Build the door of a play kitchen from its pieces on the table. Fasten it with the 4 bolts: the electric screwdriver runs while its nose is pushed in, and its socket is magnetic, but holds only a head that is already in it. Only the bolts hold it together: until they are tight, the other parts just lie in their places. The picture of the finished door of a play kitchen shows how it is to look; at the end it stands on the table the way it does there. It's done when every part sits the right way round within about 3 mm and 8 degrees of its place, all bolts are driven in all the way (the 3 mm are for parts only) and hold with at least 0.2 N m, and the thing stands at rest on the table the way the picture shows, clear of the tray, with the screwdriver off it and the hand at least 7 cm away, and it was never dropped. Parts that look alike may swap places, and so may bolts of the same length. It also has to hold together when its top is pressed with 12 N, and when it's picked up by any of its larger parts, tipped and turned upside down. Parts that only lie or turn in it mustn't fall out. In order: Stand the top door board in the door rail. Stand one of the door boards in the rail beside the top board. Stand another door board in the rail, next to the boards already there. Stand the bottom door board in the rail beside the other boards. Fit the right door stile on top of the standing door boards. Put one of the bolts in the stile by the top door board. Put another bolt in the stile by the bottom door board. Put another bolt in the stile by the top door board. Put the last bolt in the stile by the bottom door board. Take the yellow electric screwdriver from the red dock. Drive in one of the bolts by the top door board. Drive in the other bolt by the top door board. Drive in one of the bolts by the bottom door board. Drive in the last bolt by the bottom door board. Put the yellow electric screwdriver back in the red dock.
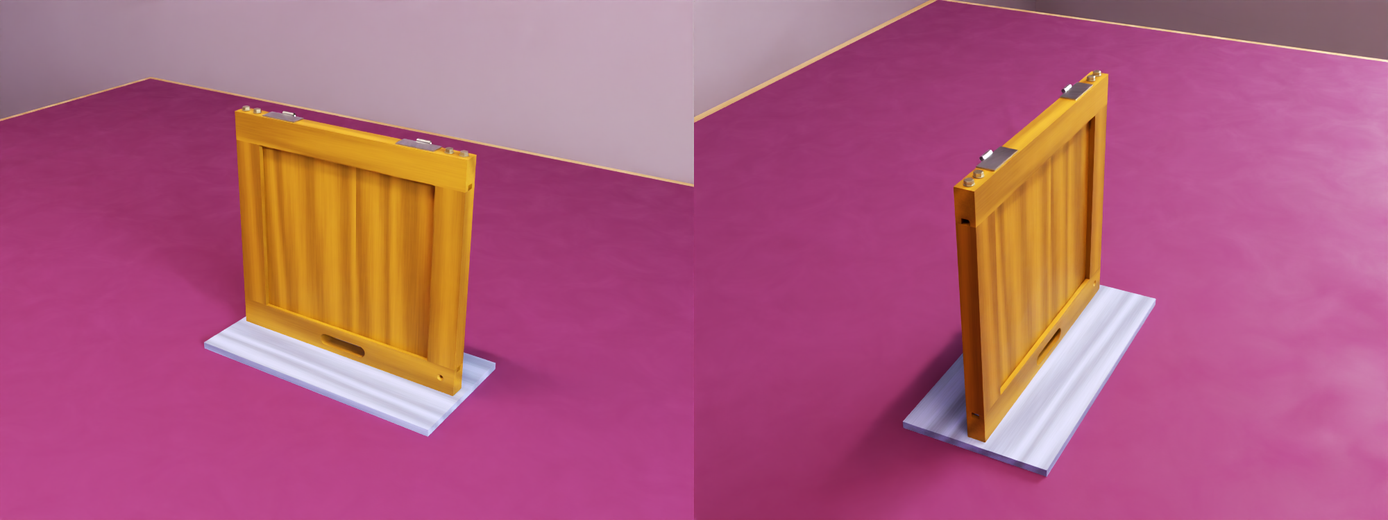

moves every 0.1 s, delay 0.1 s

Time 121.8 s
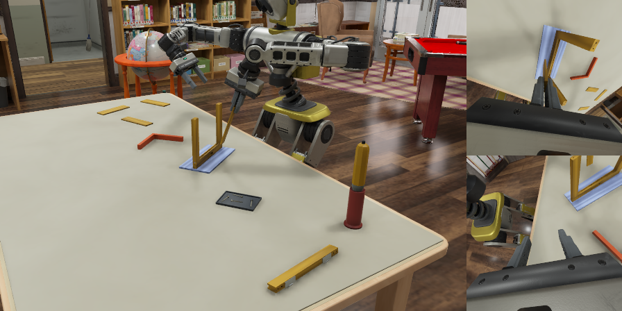C523 R466608689560573467438516423055e451567777 L501608591470593521414464537004e589558575

R472515544504497510500 L483511475494496501500
R470515544504497510500 L484508486496497501500
R471515544505498510500 L485506497e487497500
R472514545505498510504e520506517 L487505504
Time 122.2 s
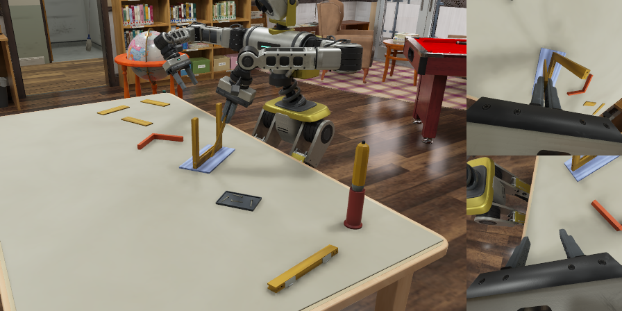C523 R454614708549583473438511422059e461568787 L494612584468594514413466536004e584559575

R473516545504498509500 L487504506
R472516544504498509500 L488504506
R473515543505497510500 L491502504
R473515543505497510504e515504509 L495502502e494496500
